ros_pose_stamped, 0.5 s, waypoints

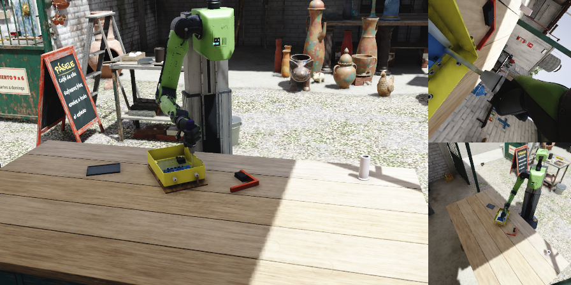R 599 -332 956, 77 -63 -9, 63 78 -5, 0, tips 37 65 102, 20 34 73, 6 33 71, -9 29 66. Base. Camera 2179 -751 1590, -88 30 -37, 33 94 -3
pose: {position: {x: 0.5992, y: -0.3324, z: 0.9556}, orientation: {x: 0.231, y: 0.700, z: -0.242, w: 0.631}}
gripper: {position: 0.0000}
thumb: {thumb_x: 0.0368, thumb_y: 0.0654, thumb_z: 0.1015}
index: {index_x: 0.0196, index_y: 0.0345, index_z: 0.0727}
middle: {middle_x: 0.0056, middle_y: 0.0333, middle_z: 0.0714}
ring: {ring_x: -0.0089, ring_y: 0.0294, ring_z: 0.0659}
base: {forward: 0.0000, left: 0.0000, turn_left: 0.000}

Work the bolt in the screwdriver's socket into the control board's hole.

pose: {position: {x: 0.5952, y: -0.3311, z: 0.9537}, orientation: {x: 0.228, y: 0.708, z: -0.245, w: 0.622}}
thumb: {thumb_x: 0.0331, thumb_y: 0.0703, thumb_z: 0.0992}
index: {index_x: 0.0224, index_y: 0.0435, index_z: 0.0518}
middle: {middle_x: 0.0055, middle_y: 0.0448, middle_z: 0.0559}
ring: {ring_x: -0.0100, ring_y: 0.0452, ring_z: 0.0564}
base: {forward: 0.0000, left: 0.0000, turn_left: -0.001}
